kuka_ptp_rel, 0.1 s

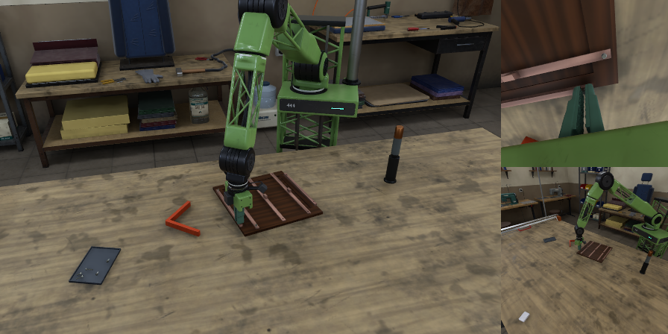R joints 11 56 102 0 22 41, 857 -152 16, -1 1 -100, 79 61 0, 6. Torso joints 700. Base. Camera 1938 112 874, -85 -18 -50, -20 98 -1

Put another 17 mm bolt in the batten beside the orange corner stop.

PTP_REL {A1 -0.01, A2 0.04, A3 -0.12, A4 0.10, A5 0.22, A6 7.99}
GRIP(0.0)
